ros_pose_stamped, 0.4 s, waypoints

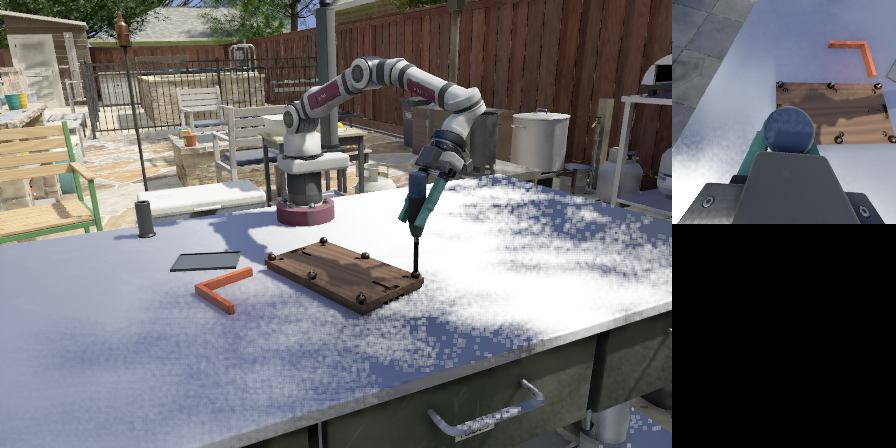R 561 16 151, 12 -56 -82, -98 -22 0, 34. Camera 1343 -471 444, -88 37 -31, 40 92 -3
pose: {position: {x: 0.5611, y: 0.0161, z: 0.1513}, orientation: {x: 0.745, y: -0.595, z: 0.233, w: 0.189}}
gripper: {position: 0.0338}

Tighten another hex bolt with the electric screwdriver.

pose: {position: {x: 0.5610, y: 0.0161, z: 0.1525}, orientation: {x: 0.745, y: -0.596, z: 0.234, w: 0.189}}
gripper: {position: 0.0000}
